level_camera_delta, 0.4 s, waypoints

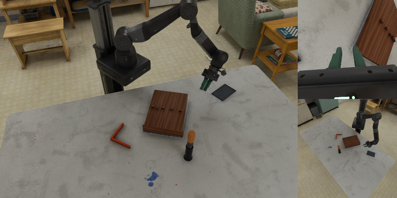R 318 1068 1135, -44 77 -46, -74 -60 -31, 26. Base. Camera 1172, -2 71 70, 100 3 0

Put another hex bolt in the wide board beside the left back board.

R579523532508554452500 B500500500
